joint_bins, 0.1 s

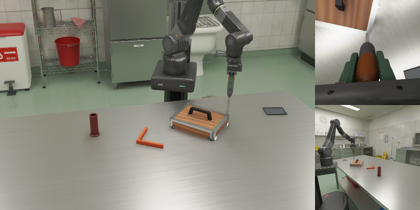R joints -46 35 84 0 60 141, 451 317 228, 0 1 -100, -100 9 0, 30. Torso joints 474. Base. Camera 2184 189 1005, -88 -12 -47, -14 99 1

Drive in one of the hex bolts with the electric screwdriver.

128 128 128 128 127 128 0 128 128 128 128
